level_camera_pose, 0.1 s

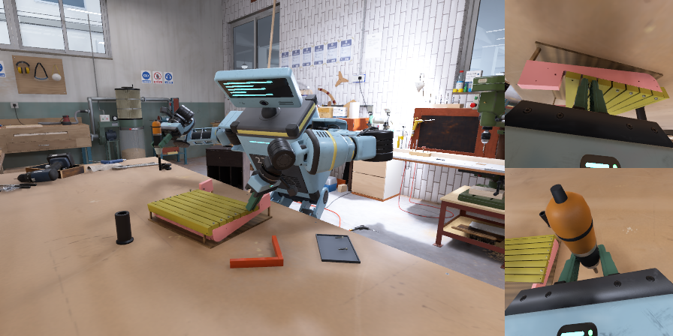R -402 166 1210, -41 57 -71, -87 0 50, 35. L -5 317 865, -41 86 30, -61 -2 -79, 6. Base. Camera 1153, 0 22 98, 100 0 0
R399541552459557429413500550035 L499579466459586530439498421006 B500500500

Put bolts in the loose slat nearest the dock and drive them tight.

R400541552459557429413500550000 L499579466459586530439498421020
